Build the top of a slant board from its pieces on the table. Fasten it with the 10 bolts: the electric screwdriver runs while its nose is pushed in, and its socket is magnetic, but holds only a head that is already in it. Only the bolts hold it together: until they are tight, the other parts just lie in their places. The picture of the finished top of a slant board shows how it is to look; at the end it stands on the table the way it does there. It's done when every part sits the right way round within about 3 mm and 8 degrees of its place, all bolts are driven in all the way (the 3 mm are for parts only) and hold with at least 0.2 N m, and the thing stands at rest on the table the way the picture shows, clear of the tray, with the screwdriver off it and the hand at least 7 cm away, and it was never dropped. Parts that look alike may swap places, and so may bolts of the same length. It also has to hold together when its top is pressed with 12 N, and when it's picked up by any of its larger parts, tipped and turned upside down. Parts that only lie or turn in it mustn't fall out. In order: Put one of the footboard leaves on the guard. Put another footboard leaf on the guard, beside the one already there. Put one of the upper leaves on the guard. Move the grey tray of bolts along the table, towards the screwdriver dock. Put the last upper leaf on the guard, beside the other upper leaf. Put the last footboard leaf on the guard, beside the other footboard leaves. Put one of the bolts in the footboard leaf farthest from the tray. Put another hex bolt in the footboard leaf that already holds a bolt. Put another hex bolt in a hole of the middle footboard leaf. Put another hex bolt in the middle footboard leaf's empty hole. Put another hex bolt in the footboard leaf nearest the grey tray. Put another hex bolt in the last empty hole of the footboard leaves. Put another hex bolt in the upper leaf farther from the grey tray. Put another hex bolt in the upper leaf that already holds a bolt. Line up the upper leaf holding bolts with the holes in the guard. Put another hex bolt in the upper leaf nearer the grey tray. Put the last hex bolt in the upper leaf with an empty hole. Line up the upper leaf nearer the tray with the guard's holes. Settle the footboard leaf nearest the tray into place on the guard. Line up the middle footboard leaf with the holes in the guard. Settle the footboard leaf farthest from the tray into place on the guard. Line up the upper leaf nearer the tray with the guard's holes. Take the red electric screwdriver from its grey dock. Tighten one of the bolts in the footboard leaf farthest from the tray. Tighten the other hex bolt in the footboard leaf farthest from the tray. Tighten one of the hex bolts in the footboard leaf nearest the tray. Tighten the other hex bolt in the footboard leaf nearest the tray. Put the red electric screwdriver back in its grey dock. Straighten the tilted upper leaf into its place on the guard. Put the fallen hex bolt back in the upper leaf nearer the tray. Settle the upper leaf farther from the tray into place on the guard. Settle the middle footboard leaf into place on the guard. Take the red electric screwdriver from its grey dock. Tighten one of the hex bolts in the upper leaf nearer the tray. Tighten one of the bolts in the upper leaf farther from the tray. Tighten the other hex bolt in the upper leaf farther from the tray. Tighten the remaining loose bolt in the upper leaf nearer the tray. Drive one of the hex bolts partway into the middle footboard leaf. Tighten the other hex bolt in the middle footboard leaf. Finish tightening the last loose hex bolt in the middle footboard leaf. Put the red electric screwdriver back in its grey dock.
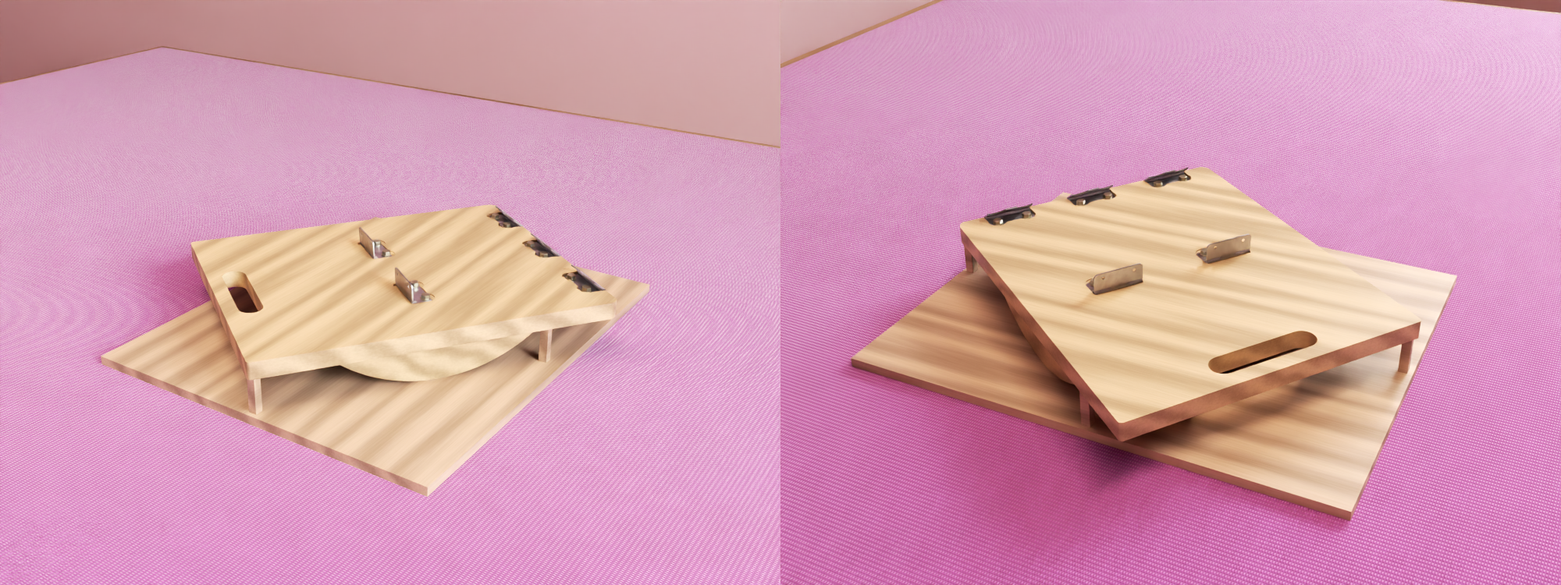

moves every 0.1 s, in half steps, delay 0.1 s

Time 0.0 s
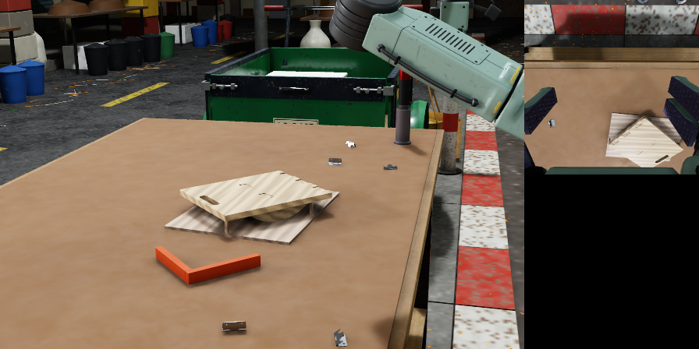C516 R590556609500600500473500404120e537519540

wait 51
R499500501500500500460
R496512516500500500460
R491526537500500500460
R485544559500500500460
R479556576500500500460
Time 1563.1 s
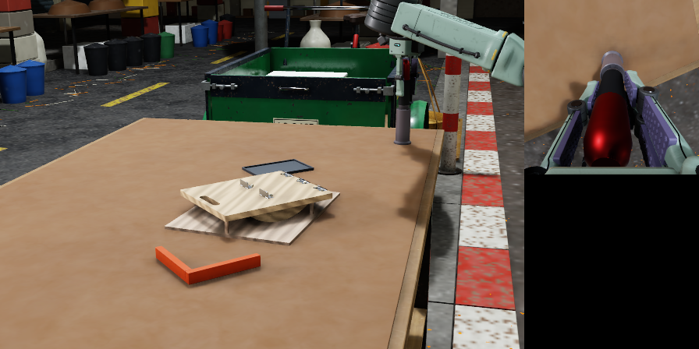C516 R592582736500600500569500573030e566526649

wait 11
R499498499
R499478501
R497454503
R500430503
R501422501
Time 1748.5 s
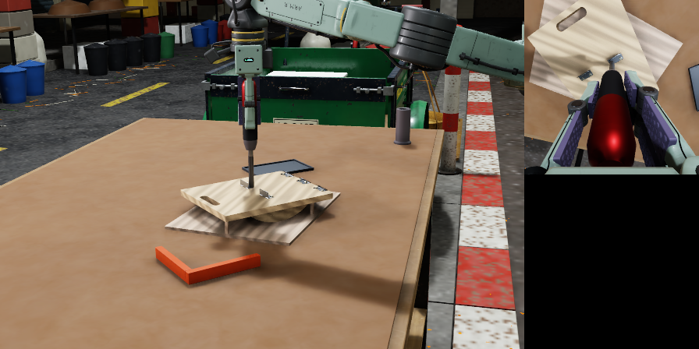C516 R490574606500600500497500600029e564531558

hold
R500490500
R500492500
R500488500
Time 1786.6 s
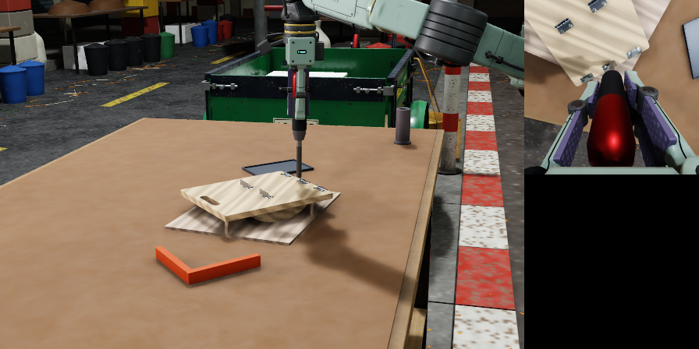C516 R515571615498600500497500600029e573528547

R499504499
R499504499
R500504500
hold
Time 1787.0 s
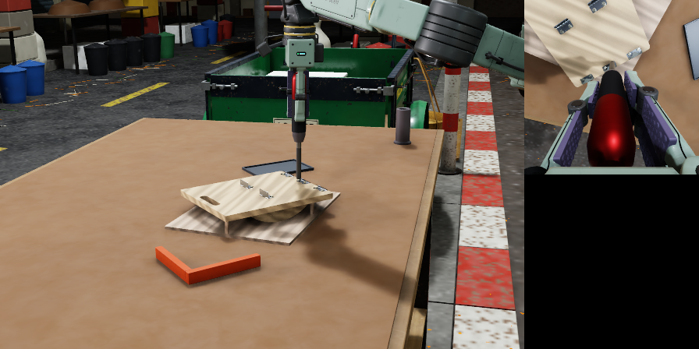C516 R515572615498600500497500600029e573528547

R501502501e497510500
hold
R500504500
hold
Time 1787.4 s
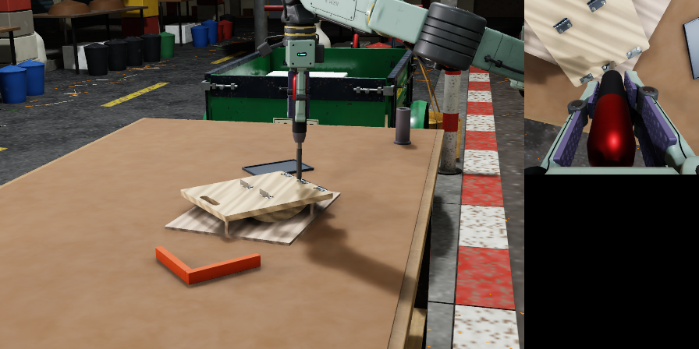C516 R515572615499600500497500600029e572529547

hold
hold
hold
hold
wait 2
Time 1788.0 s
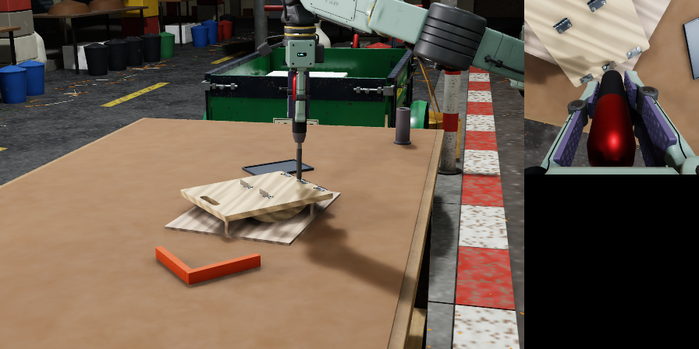C516 R515572615499600500497500600029e573530547

hold
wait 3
R500504500
R501506501
hold
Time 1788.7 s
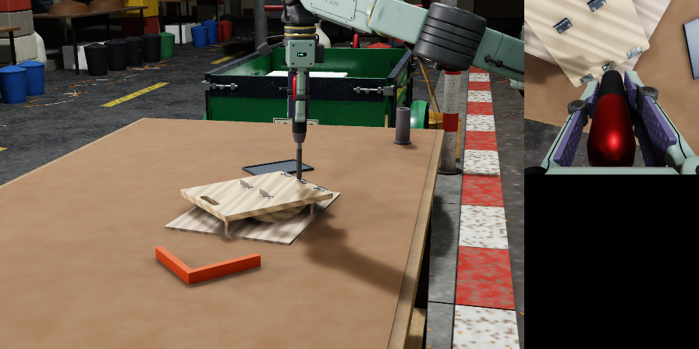C516 R515572615499600500497500600029e573530547

R500508500
R499510499
R499510499
R499512499
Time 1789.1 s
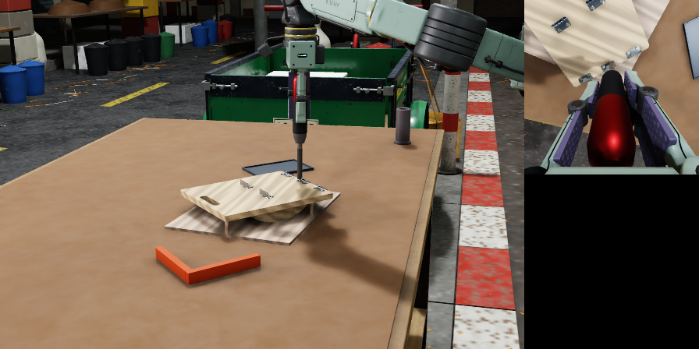C516 R515573615499600501497499600029e572530547

hold
hold
hold
hold
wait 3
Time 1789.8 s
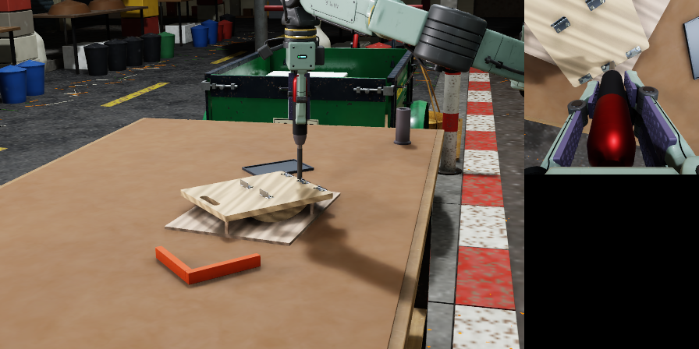C516 R515573615499600501497499600029e572530547

hold
hold
hold
hold
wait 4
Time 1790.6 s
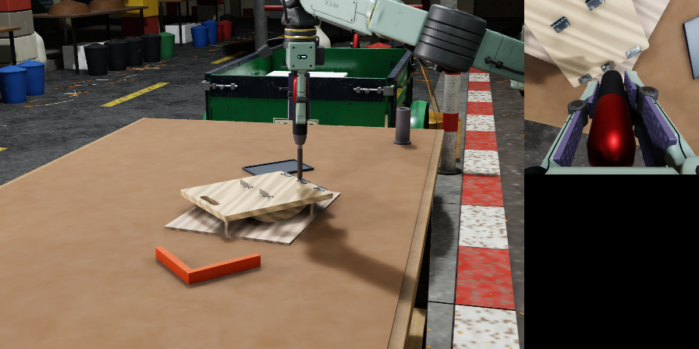C516 R515573615499600501497499600029e572530547

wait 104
R499506499
R499502499
R499500499
R499500499
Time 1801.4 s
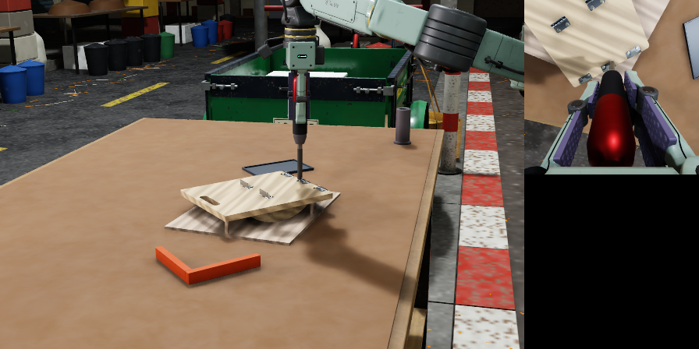C516 R515573615499600501497499600029e572530547

R499500499
hold
hold
hold
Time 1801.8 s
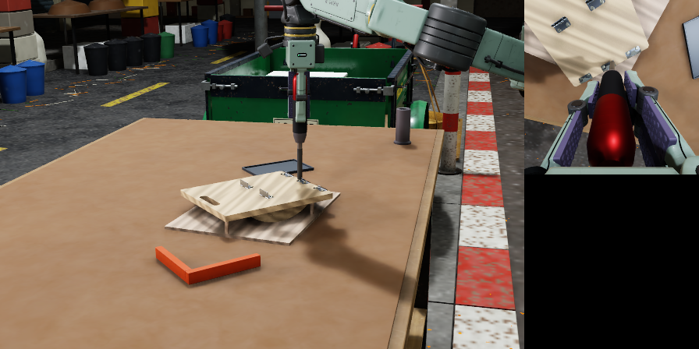C516 R515573615499600501497499600029e572530547

hold
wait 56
R499500499
R500496500
R501490501
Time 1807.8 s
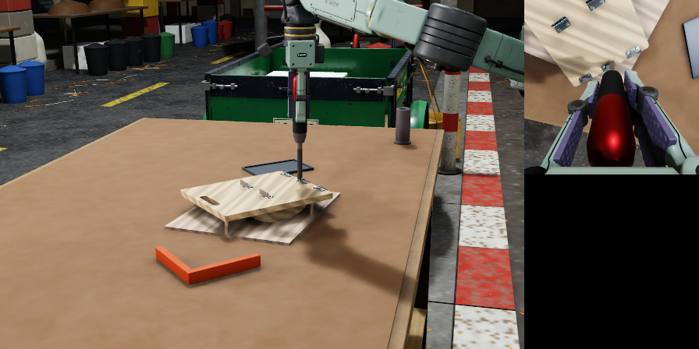C516 R515573615499600501497499600029e573530547

R504482501
R513478502
R524482499
R524490499
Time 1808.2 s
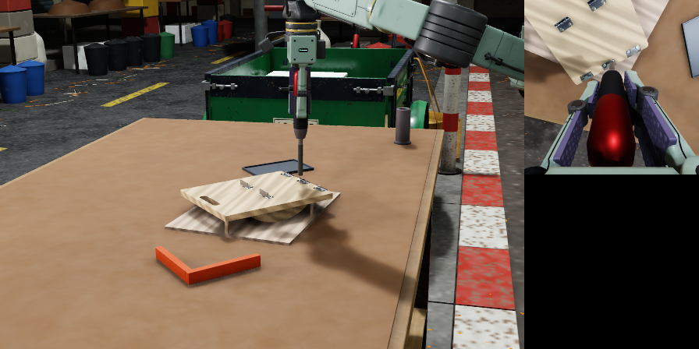C516 R516570615498600500496500600029e573528547

R513494499
hold
hold
hold
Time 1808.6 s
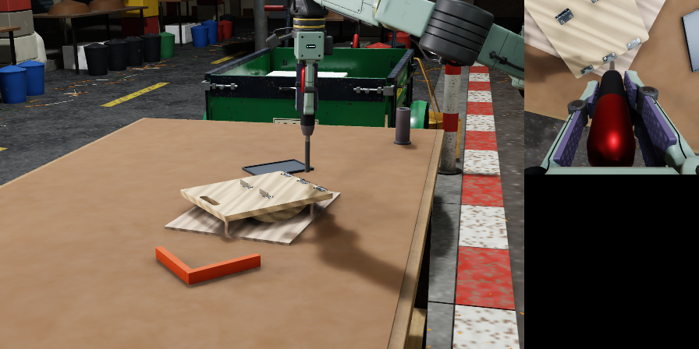C516 R519569615498600500496500600029e575527546

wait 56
R500500500
R490504498
R480508500
R477508500
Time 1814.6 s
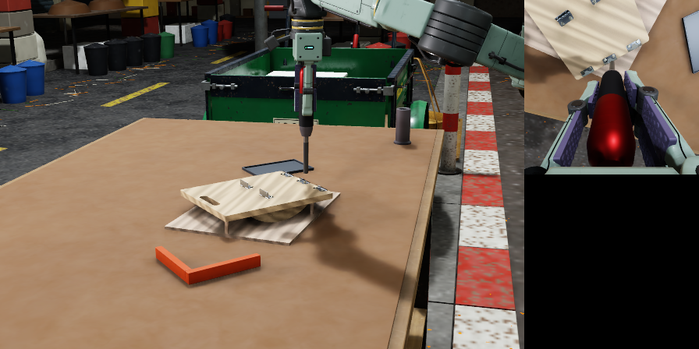C516 R518569615499600500497500600029e574528546

R483508500
R492504500
hold
hold
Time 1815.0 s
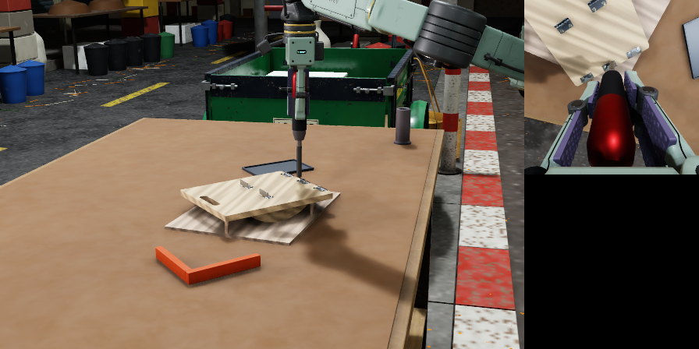C516 R515571615499600500497500600029e573529547

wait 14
R500500500
R503502500
R503502500
R500502500
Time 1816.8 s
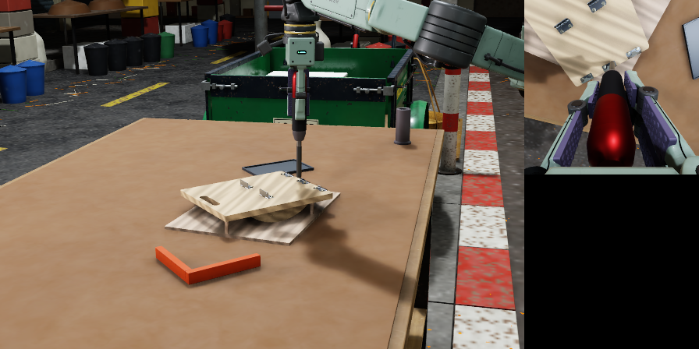C516 R515572615498600500497500600029e573529547

R500502500
R501502501
R501502501
hold
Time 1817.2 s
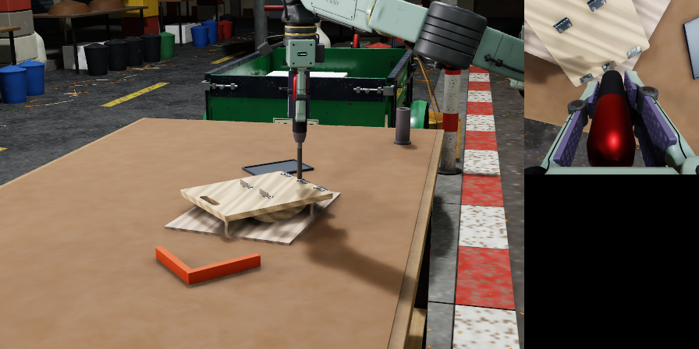C516 R515572615498600500497500600029e573529547

hold
hold
hold
hold
